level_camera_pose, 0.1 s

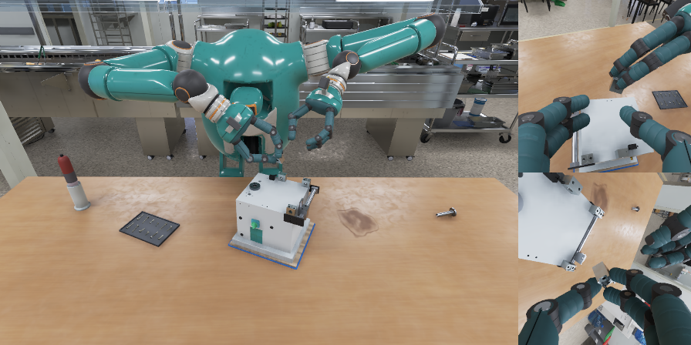R 35 319 581, 77 62 -14, 63 -72 28, 4, tips 0 -12 146, 12 13 147, -12 6 146. L 104 301 627, -52 59 -62, -81 -11 57, 33, tips 0 25 145, 12 -25 146, -12 -24 147. Base. Camera 607, 0 54 84, 100 0 0
R509580395577562486563428528004t500500500i500500500m500500500 L526575407448559438419489557033t500500500i500500500m500500500 B500500500

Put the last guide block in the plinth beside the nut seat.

R506589392567572485568447550000t500505498i500494498m500499500 L538576409453567443418490556033
